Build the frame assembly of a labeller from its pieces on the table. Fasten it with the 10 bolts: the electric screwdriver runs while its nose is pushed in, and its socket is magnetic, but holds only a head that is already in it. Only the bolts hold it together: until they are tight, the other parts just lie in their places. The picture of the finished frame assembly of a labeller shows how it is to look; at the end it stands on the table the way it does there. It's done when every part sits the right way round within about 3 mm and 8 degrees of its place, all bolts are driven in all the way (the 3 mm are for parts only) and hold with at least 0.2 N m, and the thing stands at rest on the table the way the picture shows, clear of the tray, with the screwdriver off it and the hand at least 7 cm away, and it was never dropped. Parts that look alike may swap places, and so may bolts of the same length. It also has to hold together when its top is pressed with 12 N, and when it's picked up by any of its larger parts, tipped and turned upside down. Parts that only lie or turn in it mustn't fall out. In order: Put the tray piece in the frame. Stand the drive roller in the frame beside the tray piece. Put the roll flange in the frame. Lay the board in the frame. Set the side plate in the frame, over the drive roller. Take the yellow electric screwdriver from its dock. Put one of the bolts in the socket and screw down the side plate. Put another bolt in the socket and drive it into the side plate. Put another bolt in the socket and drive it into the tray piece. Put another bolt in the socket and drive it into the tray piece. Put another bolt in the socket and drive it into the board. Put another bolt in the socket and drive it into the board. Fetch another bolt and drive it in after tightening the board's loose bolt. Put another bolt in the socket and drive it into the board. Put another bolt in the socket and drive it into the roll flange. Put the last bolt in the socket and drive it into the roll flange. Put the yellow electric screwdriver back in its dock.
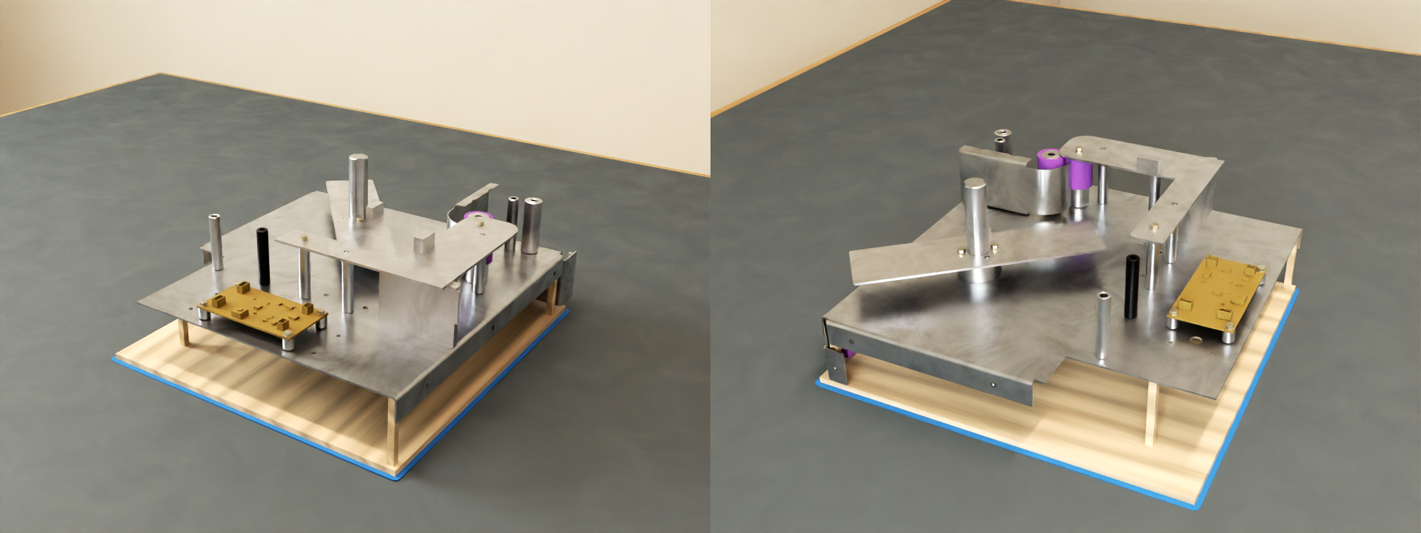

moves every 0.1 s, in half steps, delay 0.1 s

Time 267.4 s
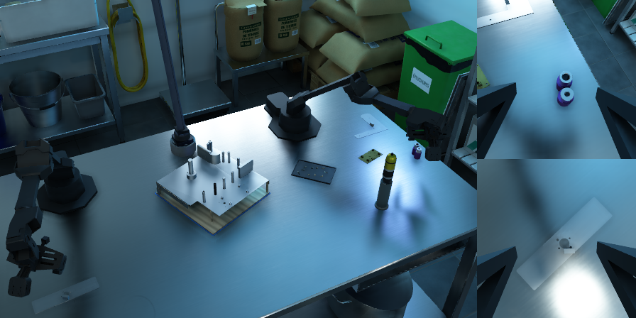C539 R364799495502592540598506481066 L661805651495580559600504503066

hold
hold
hold
hold
hold
hold
hold
hold
hold
hold
hold
hold
hold
hold
hold
L502478498497500494500
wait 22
L504484499
L511500504497496496500
L516516509497492496464
L521532517498486498500
L524540522498484498500
L524538522497484496500
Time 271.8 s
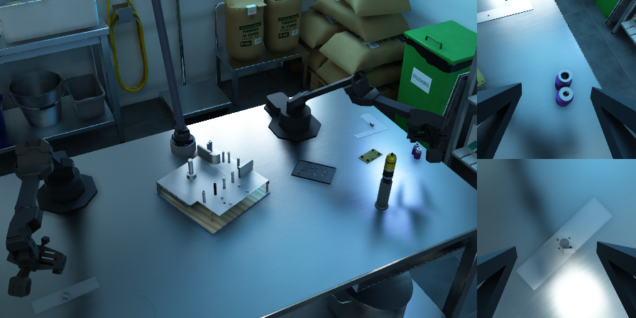C539 R364799495502592540598506481066 L662810652492580559600505507048

L521528517497486496500
L516516509
L511500504
L506482501497498494500
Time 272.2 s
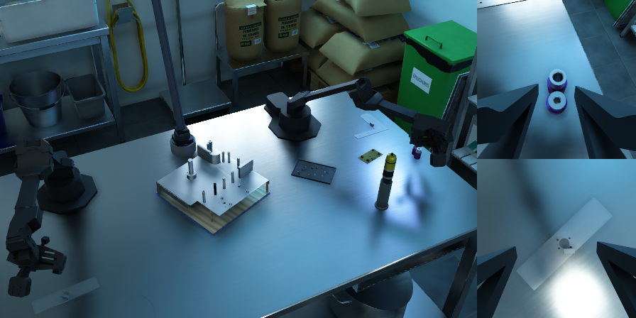C539 R364799495502592540598506481066 L664816656488580559599505514030

L506474497
hold
hold
hold
